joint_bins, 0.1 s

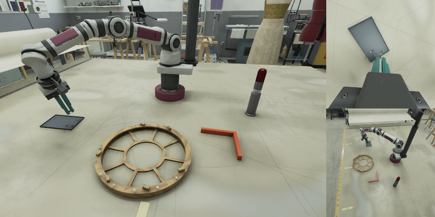R joints 38 68 41 -44 100 57, 372 -355 77, -31 -5 -95, -80 55 23, 6. Camera 882 136 418, -85 -17 -49, -19 98 -1

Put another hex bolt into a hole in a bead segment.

121 125 135 124 131 109 1
